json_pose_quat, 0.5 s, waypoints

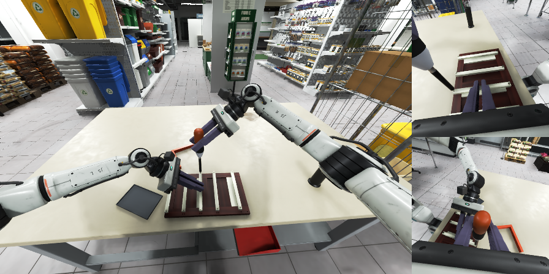R 548 8 202, -13 75 -65, 99 16 0, 35. L 472 -5 38, -3 -75 -67, -100 3 0, 8. Base. Head -4 38. Camera 156 -6 538, 79 -6 -61, -7 -100 0
{"right": {"position": [0.548, 0.008, 0.202], "rotation": [0.322, -0.588, -0.691, -0.271], "gripper": 0.035}, "left": {"position": [0.472, -0.005, 0.038], "rotation": [0.295, 0.635, -0.656, 0.283], "gripper": 0.008}, "base": [0.000, 0.000, 0.000], "head": [-0.071, 0.662]}

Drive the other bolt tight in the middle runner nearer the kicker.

{"right": {"position": [0.547, 0.007, 0.203], "rotation": [0.322, -0.585, -0.693, -0.270], "gripper": 0.026}, "left": {"position": [0.473, -0.005, 0.037], "rotation": [0.294, 0.635, -0.656, 0.282], "gripper": 0.009}}
